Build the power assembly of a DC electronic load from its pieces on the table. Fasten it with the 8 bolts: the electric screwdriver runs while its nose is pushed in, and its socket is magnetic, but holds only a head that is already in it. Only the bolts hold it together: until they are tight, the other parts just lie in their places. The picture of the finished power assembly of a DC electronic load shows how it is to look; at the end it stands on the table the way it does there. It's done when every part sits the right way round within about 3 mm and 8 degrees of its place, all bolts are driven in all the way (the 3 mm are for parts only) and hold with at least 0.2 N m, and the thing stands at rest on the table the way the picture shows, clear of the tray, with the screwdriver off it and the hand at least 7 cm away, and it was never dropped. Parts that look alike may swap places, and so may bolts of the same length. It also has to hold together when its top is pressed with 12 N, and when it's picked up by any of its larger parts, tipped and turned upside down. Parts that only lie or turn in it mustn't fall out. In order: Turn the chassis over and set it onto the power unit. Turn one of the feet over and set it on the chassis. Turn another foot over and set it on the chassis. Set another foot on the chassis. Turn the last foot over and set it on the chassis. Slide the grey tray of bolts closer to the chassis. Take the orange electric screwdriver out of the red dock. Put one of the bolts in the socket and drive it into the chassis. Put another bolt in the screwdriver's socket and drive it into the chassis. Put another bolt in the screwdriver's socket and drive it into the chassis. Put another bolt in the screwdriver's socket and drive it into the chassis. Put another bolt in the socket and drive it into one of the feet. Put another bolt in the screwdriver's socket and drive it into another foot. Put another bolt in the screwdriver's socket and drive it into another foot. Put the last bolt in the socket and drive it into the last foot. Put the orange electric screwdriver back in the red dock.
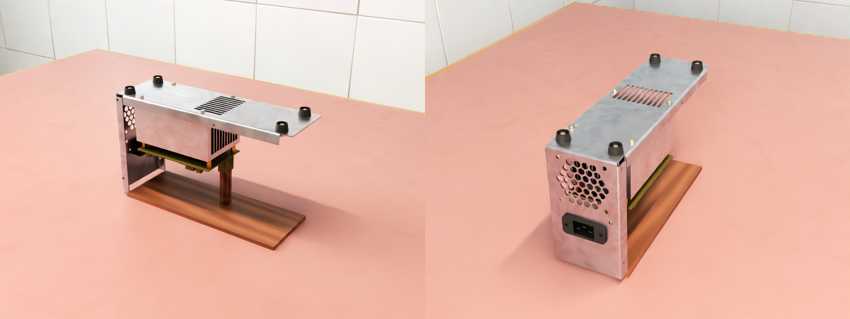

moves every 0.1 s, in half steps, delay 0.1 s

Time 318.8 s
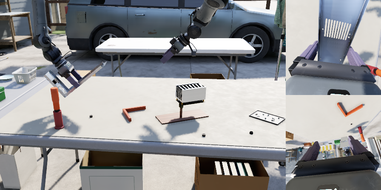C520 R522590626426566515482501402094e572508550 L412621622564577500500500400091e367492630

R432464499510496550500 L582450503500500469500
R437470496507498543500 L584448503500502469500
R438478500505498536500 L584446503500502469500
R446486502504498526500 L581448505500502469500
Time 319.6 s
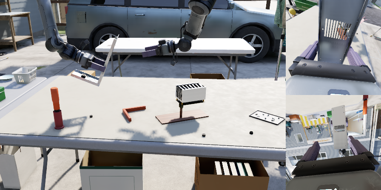C520 R498581626403520516484502401094e559514556 L448599623593537498498499400091e371498630

R498502499 L579450506500500469500
L579450506500500469500
L579448508500502469500
L578446510500502469500
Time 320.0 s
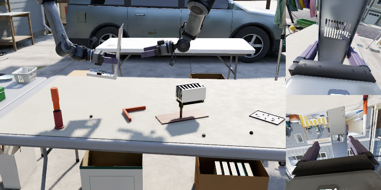C520 R497582626403520516484502401094e558514556 L466589624599513497497499400091e377506629

L577448507500500469500
L571454506499500471500
L561460503500500475500
L543470503500500484500
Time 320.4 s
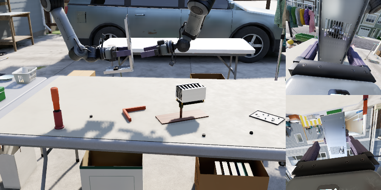C520 R497582626403521516484502401094e558514556 L485577626599486496496500400091e387516626

L526480503499500489500
L512490501
hold
hold
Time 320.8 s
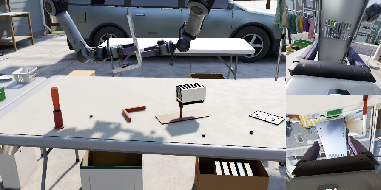C520 R497582626403521516484502401094e558514556 L490573626598479496496500400091e389518626

hold
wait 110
R498496501
R493494502498498499500
R491498502
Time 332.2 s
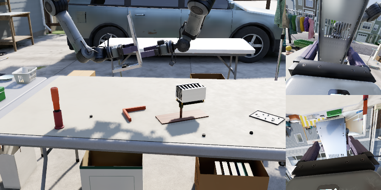C520 R497581626403521516484502401094e558514556 L490573626598479496496500400091e389518626

R489500503500500500500
R487502501
R487500501
R489500501
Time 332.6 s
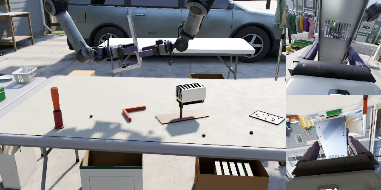C520 R494581626403521515485501401094e557514556 L490573626598479496496500400091e389518626

R492500500
R493502502
R495502505
R497500505
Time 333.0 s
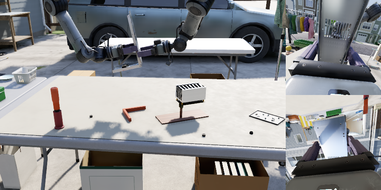C520 R492582626403521515485501401094e556515556 L490573626598479496496500400091e389518626

R498500506
R497502503500496500500
R493502502498492499500
R491502504498490501500
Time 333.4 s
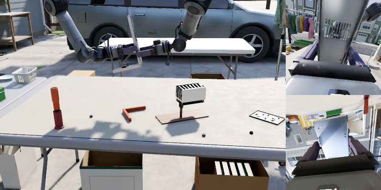C520 R491582627403521514486501401094e554514559 L490573626598479496496500400091e389518626

R491502502498490501500
R491500502498492499500
R491502502498492499500
R491502502498494499500
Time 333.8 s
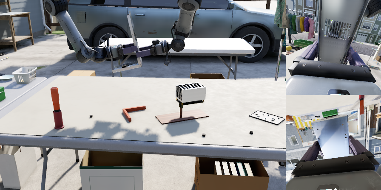C520 R489582627402520506494499400094e546510566 L490573626598479496496500400091e389518626

R489502501
R492502500500498500500
R494502498
R496500501
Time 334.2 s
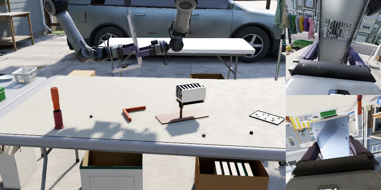C520 R488583627402521503497499400094e544509567 L490573626598479496496500400091e389518626

hold
hold
R500500500500500500460
R500500500500500500460
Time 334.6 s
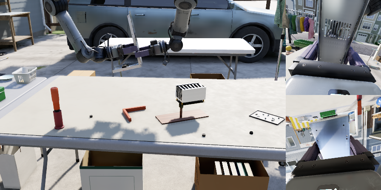C520 R487583627402521503497499400094e544509567 L490573626598479496496500400091e389518626

R500500500500500500460
R501500502500500500490
R501500502500500500490
R501500502501500498490
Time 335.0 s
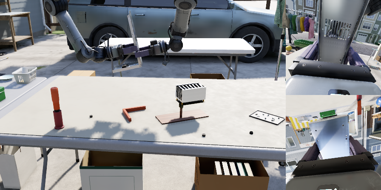C520 R487583627402521503497499400091e544509567 L490573627598479496496500400091e389518626

hold
R502500501500502500500
hold
hold
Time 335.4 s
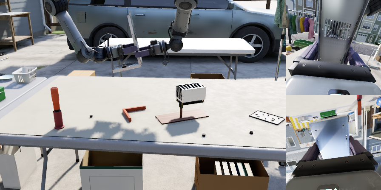C520 R487583627402521503497499400091e544509567 L490573626598479496496500400091e389518626

L498498499500500500500
hold
R499500502500500500500
L500498500
R501500502
hold
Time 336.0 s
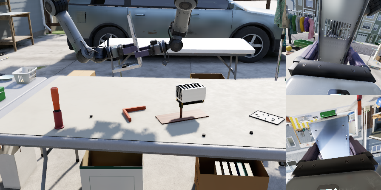C520 R487583627402521503497499400091e544509567 L490573626598479496496500400091e389518626

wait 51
L500500500500500500514
hold
hold
hold
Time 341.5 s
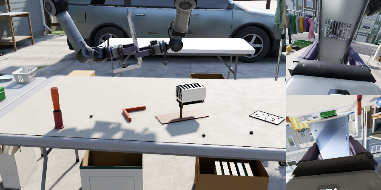C520 R487583627402521503497499400091e544509567 L490573627598479496496500400091e389518626

hold
L500500500
hold
R500496500 L496502499
R502496499 L490502499
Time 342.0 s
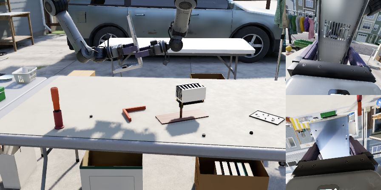C520 R487583628402522503497499400091e544509567 L490573626598479496496500400094e389518626

R506494500 L481504501
R510494501 L473504501
R515490498500500500500 L467504502
R520484495501498496500 L464504503
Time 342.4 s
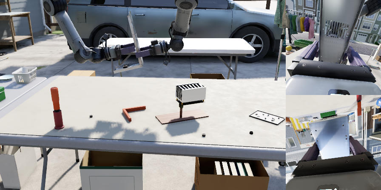C520 R489583627402522503497499400091e545509567 L486574626598479496496500400094e387518625

R531474493500498492500 L468500502
R540460488499496487500 L474494504
R550448482499494481500 L483490502
R555440479500492475500 L494486500
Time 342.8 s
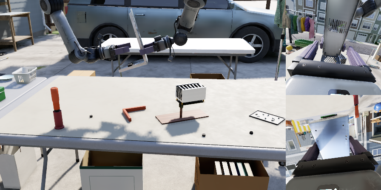C520 R495578626405530501498499400091e556507564 L479574627598480496496500400094e384516624

R562444477503492474500 L498490501
R564454477502492476500
R562470475500492475500e555460479
R560480476501492473500e550454484
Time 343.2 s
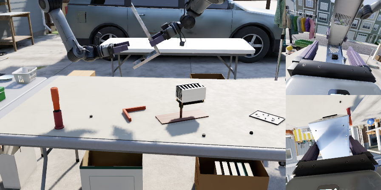C520 R510566620415552496505499400091e577500553 L478572627598479496496500400094e382514625

R560488476503492474500e545450487
R562492477503492474500
R563496479503492474500
R563500481503492474500e527460491
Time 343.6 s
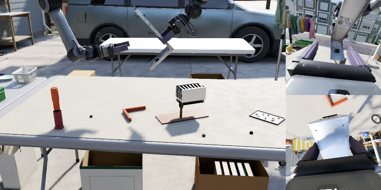C520 R522565615428568492510499400091e584492551 L478572627598479496496500400094e382514625

R563500481503494474500e529452493
R563500479505494474500
R563502479505492474500
R561506479505492474500
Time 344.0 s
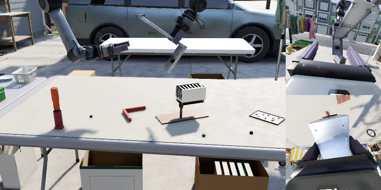C520 R536565611445583491515500401091e590483548 L478572627598479496496500400094e382514625

R561506481505492472500
R561506479505492472500e518466488
R563510479505494474500e517458490
R565516480507494475500
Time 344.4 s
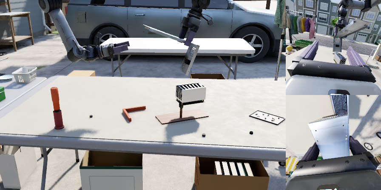C520 R549568606465593492522500402091e594477545 L477572627598479496496500400094e382515625

R563524479507492473500
R559532478507492473500
R554530483506494477500
R552524484505496481500
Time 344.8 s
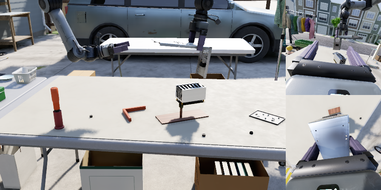C520 R563574601487599496527500404091e597474542 L477572627598479496496500400094e382514625

R538516489504496485500
R522510493503496490500
R511504497501498496500
hold
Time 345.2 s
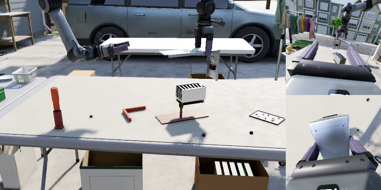C520 R571578599499600500531500405091e598474539 L477572627598479496496500400094e382514625

hold
hold
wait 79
R500498500
R501506498
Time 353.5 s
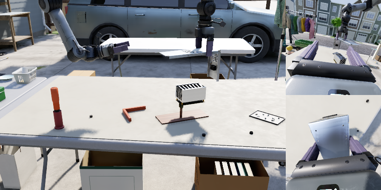C520 R572579599500600500530500405091e598474539 L477572627598479496496500400094e382514625

R499520498
R496538499
R496554499
R495566497499500502500
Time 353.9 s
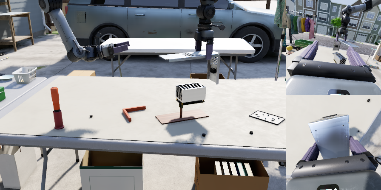C520 R572586598500600500531500405091e596480540 L478572627598479496496500400094e382514625

R495572497
R495576497
R493572496
R491564496
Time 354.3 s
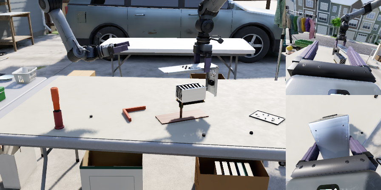C520 R571601598499600500531500405091e592487542 L478572627598479496496500400094e382514625

R489556495499500502500
R486542496
R485530496
R483520495
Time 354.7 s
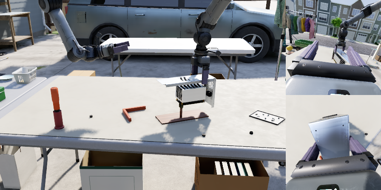C520 R568614596499600499531500405091e587496544 L477572627598479496496500400094e382514625

R485512496
R490506497
R494500500
hold
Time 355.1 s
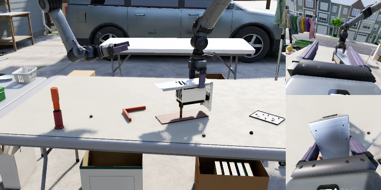C520 R565618596499600499531500405091e585498544 L477572627598479496496500400094e382514625

R500496500
hold
hold
hold
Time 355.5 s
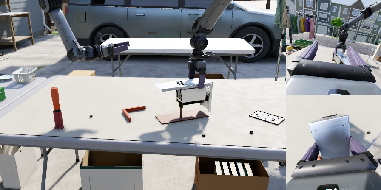C520 R564619596499600499531500405091e585499544 L477572627598479496496500400094e382514625

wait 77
R499500502
R499504502
R499506502
R499506502
R500504500
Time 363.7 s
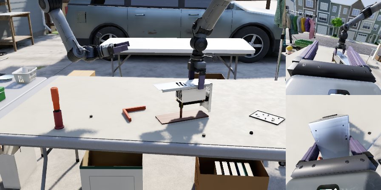C520 R564620596499600499531500405091e583500545 L477572627598479496496500400094e382514625

R500504500
R502504501
R499504502
R499504502
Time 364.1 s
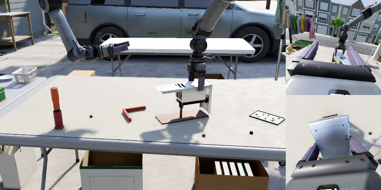C520 R564622596499600499531500405091e583501545 L477572627598479496496500400094e382514625

R499504502
R502502501
R502500501
R500500500
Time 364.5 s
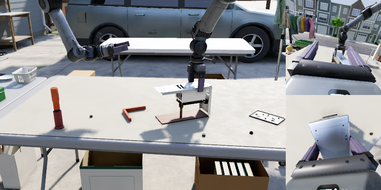C520 R564624596499600499531500405091e582502546 L477572627598479496496500400094e382514625

R500500500
hold
hold
hold
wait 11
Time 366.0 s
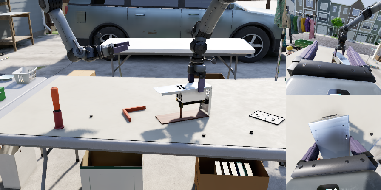C520 R564624596499600500531500405091e582502546 L478572627598479496496500400094e382514625

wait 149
R499502502500502500514
hold
hold
hold
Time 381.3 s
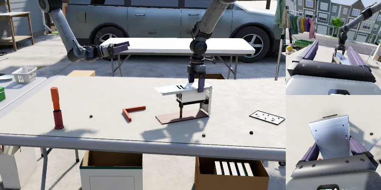C520 R564624596499600500530500405091e581502546 L478572627598479496496500400094e382514625

hold
hold
L499502498499502502492
R501494498 L495512495500504506500
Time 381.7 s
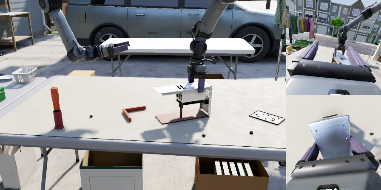C520 R564624596499600500530500405094e581502546 L478572627598479496496500400094e382514625

R501486498 L488524489500506515485
R502474501 L478542480501508527500
R499466502e519474499 L468558473505512538484
R501456502 L459570467507516545500
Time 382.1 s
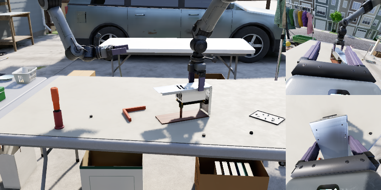C520 R564621596499600499530500405094e583500545 L475577624599491492492500400079e381510628

R502452499 L454578463508518550493
R501454498 L450582460509520552500e499452535
R499460498 L448582460511520552492
R498468501 L446582461513520553500
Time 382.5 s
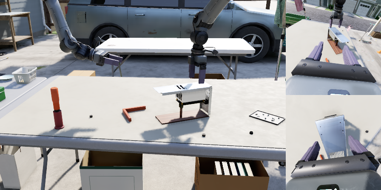C520 R564611596499600500530500405094e588494544 L465594616594527480479500402064e378500635

R500478500 L444580461515520553492
L447576466516518552500
L446576469518518550493
L446578469520520549500
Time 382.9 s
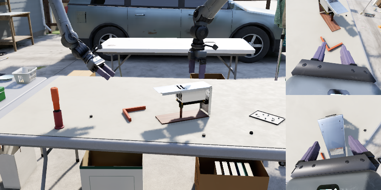C520 R564606596499600500530500404094e590491543 L453612608572564473465500406048e380496639

L446576469522520549492
L446576469525518548500
L446574469525518546495e549542502
L444574469527518546500
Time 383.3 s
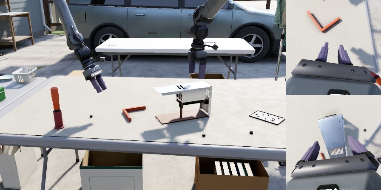C520 R564606596499600500530500405094e590491543 L441629601540589478452500412033e386500640

L451572475528516542500
L457568476524514535500
L468564481518510527500
L480554489512506518500
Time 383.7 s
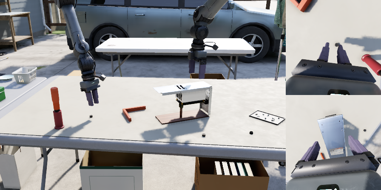C520 R564606596499600499530500404094e590491543 L430645595509599493440500420028e398513637

L491544494508502508500
L494530498
L499518498499500502500
hold
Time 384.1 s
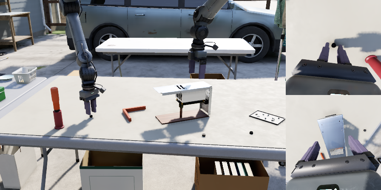C520 R564606596499600499530500404094e590491543 L427655593500600500438500421028e405521631

L502502501
L500500500
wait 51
L500502500
L498506499
